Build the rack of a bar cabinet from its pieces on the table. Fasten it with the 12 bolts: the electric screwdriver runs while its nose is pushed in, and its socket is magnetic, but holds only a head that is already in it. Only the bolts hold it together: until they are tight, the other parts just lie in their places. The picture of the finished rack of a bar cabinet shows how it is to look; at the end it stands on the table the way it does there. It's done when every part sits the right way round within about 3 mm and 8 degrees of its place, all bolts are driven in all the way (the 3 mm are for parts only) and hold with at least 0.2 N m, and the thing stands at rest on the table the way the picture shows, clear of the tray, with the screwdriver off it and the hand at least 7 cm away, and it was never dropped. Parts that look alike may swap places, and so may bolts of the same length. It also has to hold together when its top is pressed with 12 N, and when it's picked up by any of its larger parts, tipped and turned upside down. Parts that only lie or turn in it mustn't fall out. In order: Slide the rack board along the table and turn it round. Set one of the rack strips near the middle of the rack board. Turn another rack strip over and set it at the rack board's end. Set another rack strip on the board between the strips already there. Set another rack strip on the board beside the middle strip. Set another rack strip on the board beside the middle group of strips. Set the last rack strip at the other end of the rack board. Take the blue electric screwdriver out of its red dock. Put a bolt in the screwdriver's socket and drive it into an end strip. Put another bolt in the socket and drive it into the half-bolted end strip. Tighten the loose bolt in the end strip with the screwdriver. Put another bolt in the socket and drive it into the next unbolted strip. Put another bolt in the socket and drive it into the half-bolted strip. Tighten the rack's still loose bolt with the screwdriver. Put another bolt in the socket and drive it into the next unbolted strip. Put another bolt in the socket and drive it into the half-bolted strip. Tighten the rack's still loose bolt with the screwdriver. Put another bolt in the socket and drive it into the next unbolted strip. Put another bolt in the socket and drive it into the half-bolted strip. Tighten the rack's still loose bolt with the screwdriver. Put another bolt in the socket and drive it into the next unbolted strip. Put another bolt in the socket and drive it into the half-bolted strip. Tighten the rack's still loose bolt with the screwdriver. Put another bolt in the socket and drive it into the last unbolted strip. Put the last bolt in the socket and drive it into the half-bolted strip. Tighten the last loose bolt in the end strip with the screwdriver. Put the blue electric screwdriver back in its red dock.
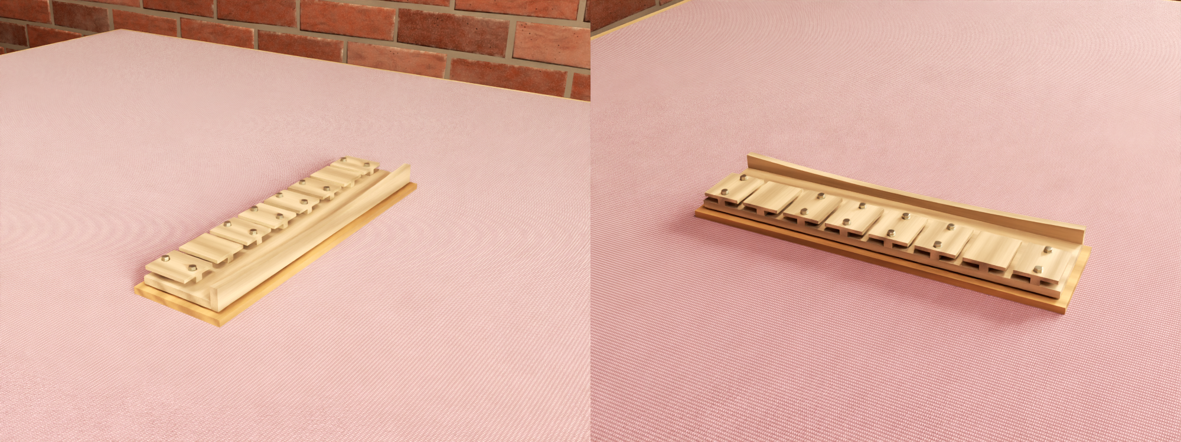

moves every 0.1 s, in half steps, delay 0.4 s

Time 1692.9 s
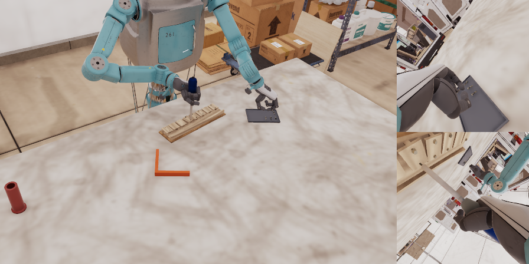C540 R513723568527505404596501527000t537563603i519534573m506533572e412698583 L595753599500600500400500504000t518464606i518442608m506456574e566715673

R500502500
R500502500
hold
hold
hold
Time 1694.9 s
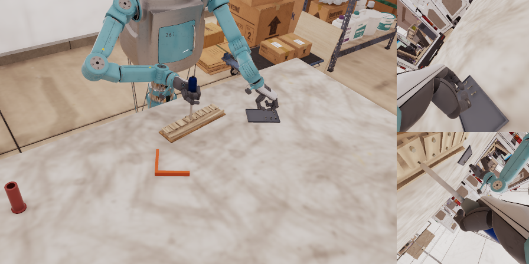C540 R513722568527505404596501527000t537563603i519534573m505533572e412698583 L595753599500600500400500504000t518464606i518442608m506456574e566715673

Ri503512483
hold
hold
hold
hold
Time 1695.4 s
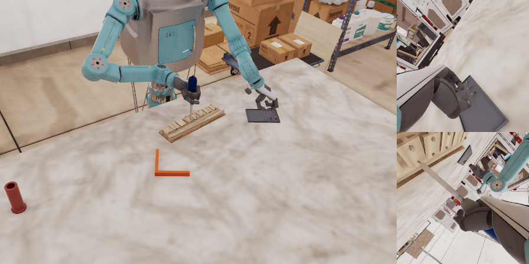C540 R513722568527504404596501527000t537563603i519534573m505533572e412698583 L595753599500600500400500504000t518464606i518442608m506456574e566715673

hold
hold
hold
hold
hold
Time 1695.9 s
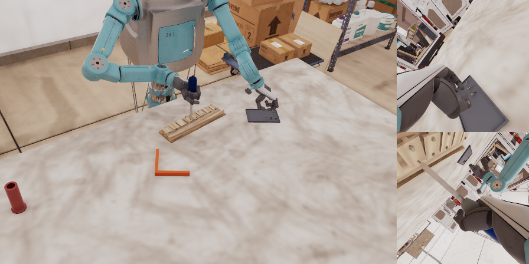C540 R513722568527504404596501527000t537563603i520534573m506533572e412698583 L595753599500600500400500504000t518464606i518442608m506456574e566715673

hold
hold
hold
hold
hold
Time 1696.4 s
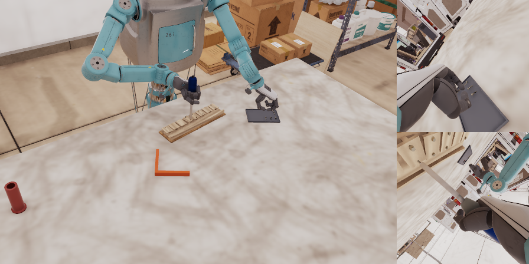C540 R513722568527504404596501527000t537563603i520534573m506533572e412698583 L595753599500600500400500504000t518464606i518442608m506456574e566715673

Ri502512483
hold
hold
hold
hold
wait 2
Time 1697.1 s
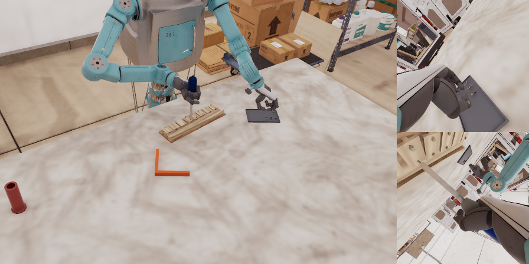C540 R513722568527504404596501527000t537563603i519534573m506533572e412698583 L595753599500600500400500504000t518464606i518442608m506456574e566715673

hold
hold
hold
hold
hold
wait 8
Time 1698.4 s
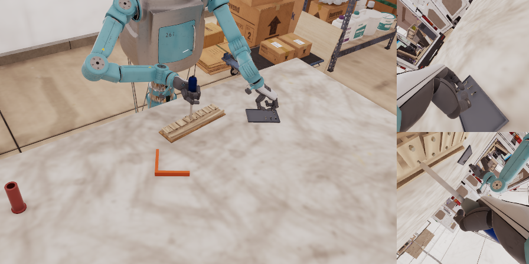C540 R513722568527504404596501527000t537563603i519534573m506533572e412698583 L595753599500600500400500504000t518464606i518442608m506456574e566715673

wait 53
Ri503513484
hold
hold
hold
hold
hold
R502500501
Ri502512483
R502502501
hold
R500504500
hold
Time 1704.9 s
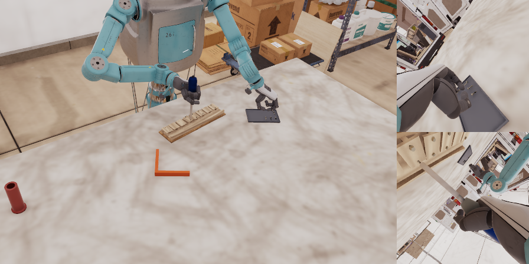C540 R513722568527504404596501527000t537563603i520534573m506533572e412698583 L595753599500600500400500504000t518464606i518442608m506456574e566715673

R500506500
R500508500
hold
R500508500
R500508500
R499510502
